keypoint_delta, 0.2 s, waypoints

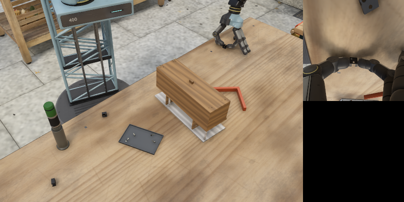R 393 868 1288, -14 95 -28, 82 -4 -57, 17, tips 0 -21 158, 30 118 163, 0 19 160, -30 120 162. Base. Camera 1638, 0 71 71, 100 0 0

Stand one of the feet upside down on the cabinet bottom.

R500497500504501498497501503t500501499i500502498m500499500r500502499 B500500500
